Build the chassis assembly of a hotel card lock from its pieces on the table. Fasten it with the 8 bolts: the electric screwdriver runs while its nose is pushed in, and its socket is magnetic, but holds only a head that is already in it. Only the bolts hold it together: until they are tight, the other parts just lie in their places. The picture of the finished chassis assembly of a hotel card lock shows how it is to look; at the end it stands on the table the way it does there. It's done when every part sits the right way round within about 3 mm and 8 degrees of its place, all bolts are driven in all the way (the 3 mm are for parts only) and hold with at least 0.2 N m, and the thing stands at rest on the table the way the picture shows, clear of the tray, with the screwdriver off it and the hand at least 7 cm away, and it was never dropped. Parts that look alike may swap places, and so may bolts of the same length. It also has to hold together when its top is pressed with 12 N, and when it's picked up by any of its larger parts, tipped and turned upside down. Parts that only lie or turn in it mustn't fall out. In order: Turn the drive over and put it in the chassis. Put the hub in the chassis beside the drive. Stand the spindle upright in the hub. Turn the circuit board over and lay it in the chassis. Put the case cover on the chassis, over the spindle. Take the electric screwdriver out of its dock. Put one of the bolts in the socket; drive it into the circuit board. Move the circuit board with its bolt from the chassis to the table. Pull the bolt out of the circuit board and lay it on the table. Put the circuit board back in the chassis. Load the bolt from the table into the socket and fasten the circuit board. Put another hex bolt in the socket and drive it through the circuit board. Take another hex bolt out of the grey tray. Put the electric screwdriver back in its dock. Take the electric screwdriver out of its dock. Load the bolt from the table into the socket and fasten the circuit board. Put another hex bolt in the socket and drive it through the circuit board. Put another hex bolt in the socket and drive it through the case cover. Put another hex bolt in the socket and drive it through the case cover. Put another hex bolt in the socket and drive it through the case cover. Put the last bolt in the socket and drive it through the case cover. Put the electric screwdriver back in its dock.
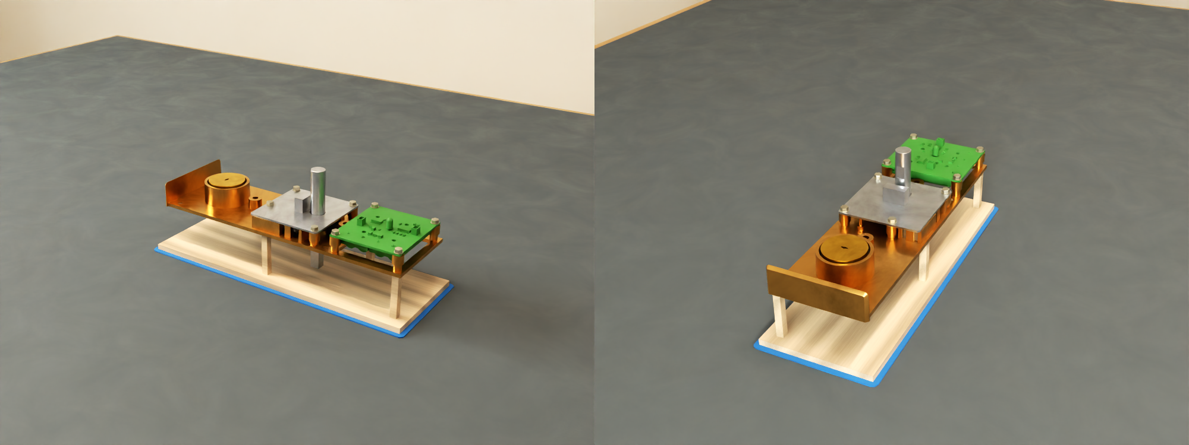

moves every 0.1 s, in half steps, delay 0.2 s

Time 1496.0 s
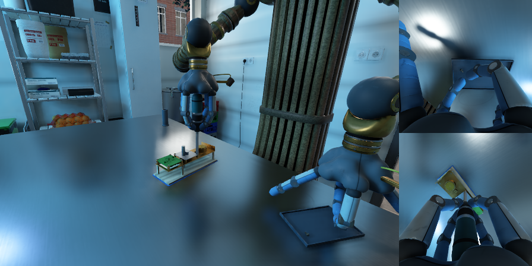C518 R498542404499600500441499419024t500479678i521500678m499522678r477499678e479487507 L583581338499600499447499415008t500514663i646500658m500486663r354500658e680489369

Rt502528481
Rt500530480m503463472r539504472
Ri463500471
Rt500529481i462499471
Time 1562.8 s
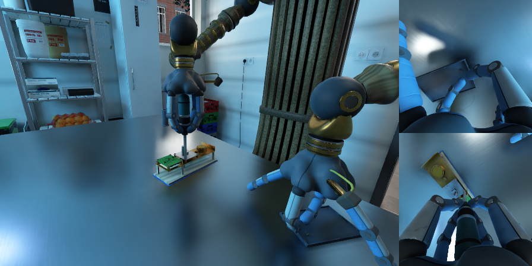C518 R488542394501600496445497417024t500479678i521501678m499523678r478499677e480485501 L559581333493600496419492442008t500513663i646500657m500486663r354500657e656465340

Rt504528481
Rt504528481
R500508502t504528481
Rt504528481
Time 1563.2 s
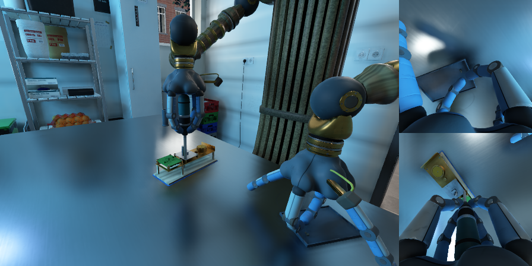C518 R488542394501600496445497417024t500479678i521501678m499523678r478499677e480485501 L559581333493600496419492442008t500513663i646500657m500486663r354500657e656465340

R501508504t504528481
Rt504528481
Rt504528481
R501510504t504528481
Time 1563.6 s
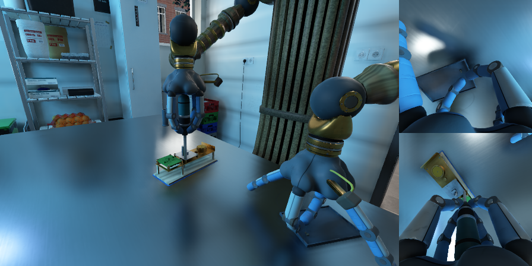C518 R488542394501600496445497417024t500479678i521501678m499523678r478499677e480485501 L559581333493600496419492442008t500513663i646500657m500486663r354500657e656465340

Rt504528481
Rt504528481
Rt504528480i464502474m498460470r535498474
Rt504528480i462502472
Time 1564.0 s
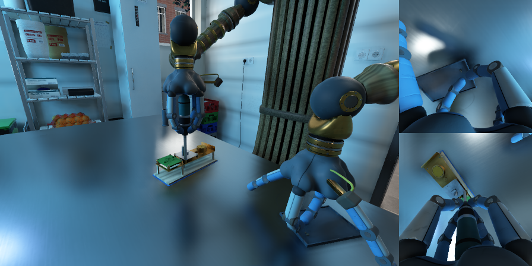C518 R488542394500600496445497416024t500479678i521500678m500523678r478501677e480485501 L559581333493600496419492442008t500513663i646500657m500486663r354500657e656465340

Rt504528480i460501470
Rt504528481
Rt504528481e688642461
Rt504528481
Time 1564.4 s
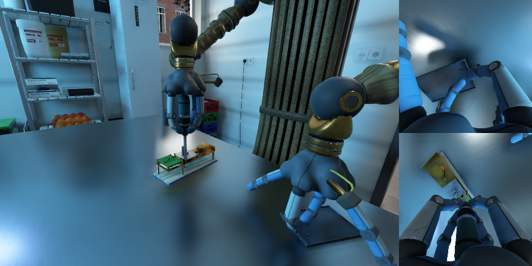C518 R488542394500600496445497416024t500479678i521501678m499523678r478500677e480485501 L559581333493600496419492442008t500513663i646500657m500486663r354500657e656465340

Ri462500471m503463472r539503472
R498516523t500529481m504462471
Rt500527482i461497470m502460470r538501473
Rt500527482i461499471m500460471
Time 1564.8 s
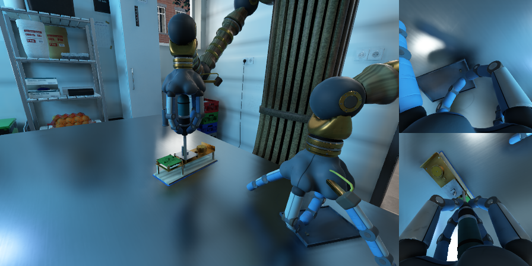C518 R488542393501600497445498416024t500480677i521502678m499524678r478500677e503503496 L559581332493600496419492442008t500513663i646500657m500486663r354500657e657465339

Ri460502470m497461471r536497474
hold
hold
hold
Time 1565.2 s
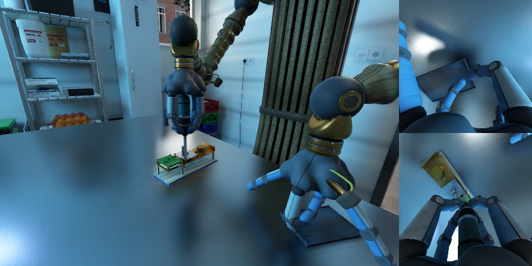C518 R488542394501600495445496416024t500480677i521501678m500524678r478501677e503503497 L559581333493600496419492442008t500513663i646500657m500486663r354500657e656465339

hold
Rm498461471
Rr537498474
Ri461501470
hold
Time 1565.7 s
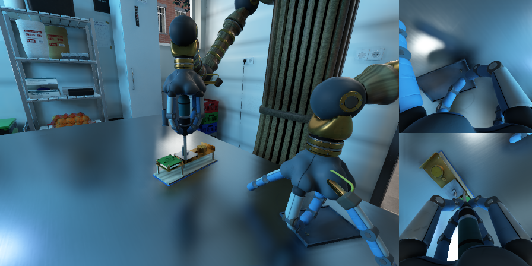C518 R488542394501600495445496417024t500480677i521501678m499524678r478500677e504503497 L559581333493600496419492442008t500513663i646500657m500486663r354500657e656465339

hold
hold
hold
hold
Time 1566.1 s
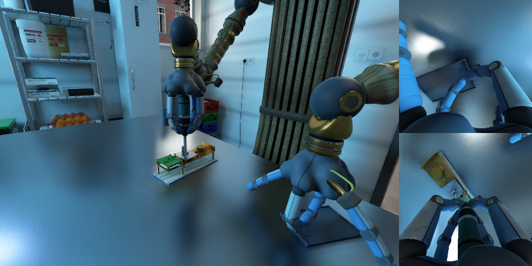C518 R488542394501600495445496417024t500480677i521502678m499523678r478500677e504503497 L559581333493600496419492442008t500513663i646500657m500486663r354500657e656465339

hold
hold
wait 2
Rt501527482
Rt501527482
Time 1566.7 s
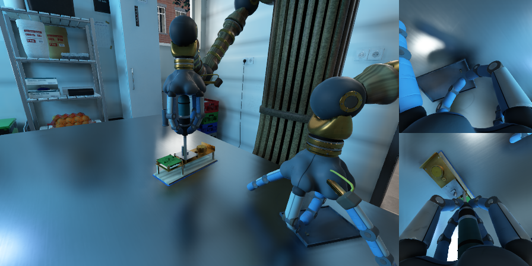C518 R488542394501600495445496417024t500480677i521502678m499523678r478500677e504503497 L559581333493600496419492442008t500513663i646500657m500486663r354500657e656465339

Rt501527482r537499473
Rt501527482
Rt501527482
Rt501527482
Rt501527482
Rt501527482
Rt501527482
Rt501527482
Rt501527482
Rt501527482
Rt501527482m499461472
Rt501527482
Rt501527482
Rt501527482
Rt501527482
Rt501527482
Rt501527482
Rt501527482
Rt501527482
Rt501527482i461501471
Rt501527482
Rt501527482
Rt501527482
Rt501527482
Rt501527482
Rt501527482
Rt501527482
Rt501527482
Rt501527482
Rt501527482
Rt501527482
Rt501527482
Rt501527482
Rt501527482
Rt501527482
Rt501527482
Rt501527482
Rt501527482
Rt501527482
Rt501527482
Rt501527482
Rt501527482
Rt501527482
Rt501527482
Rt501527482
Rt501527482
Rt501527482
Rt501527482
Rt501527482r537500473
Rt501527482
Rt501527482i461500471
Rt501527482
Rt501527482 L500498502500494500500
Rt501527482 L500498502500488500500
Rt501527482 L500498502500480500500
